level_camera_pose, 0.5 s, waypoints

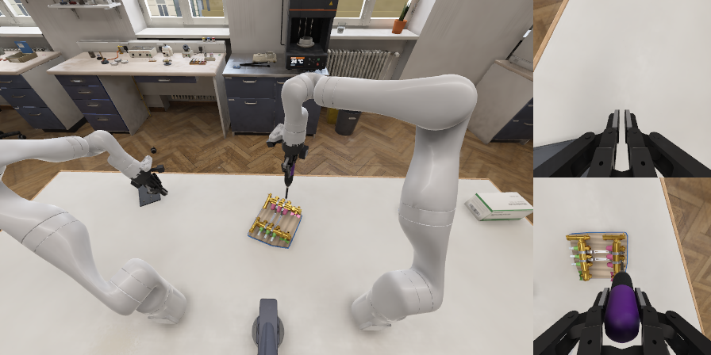R 89 556 559, -1 100 0, 44 1 90, 35. L -482 735 596, 40 92 3, 30 -10 -95, 7. Camera 826, 0 73 68, 100 0 0
R522639390499600500544501590035 L379684399540592503530490405007

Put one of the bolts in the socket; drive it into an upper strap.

R522639390499600500544500590000 L349692413501600500543499409009
